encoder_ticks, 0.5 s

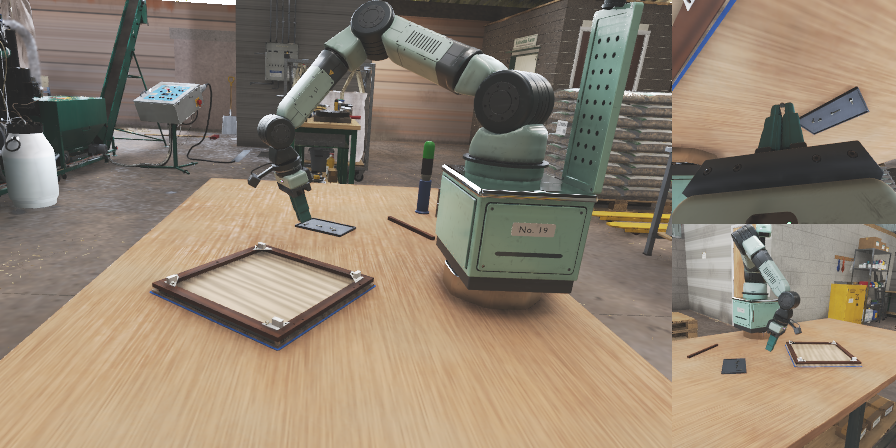R joints 46 64 38 97 121 -61 -3, 403 -239 74, -31 -16 -94, 45 -89 0, 6. Camera 373 879 396, -4 -96 -29, -100 3 5
2575,2771,2476,3155,3422,1356,2008,6

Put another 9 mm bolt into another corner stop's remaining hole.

2572,2724,2517,3238,3424,1558,2216,0
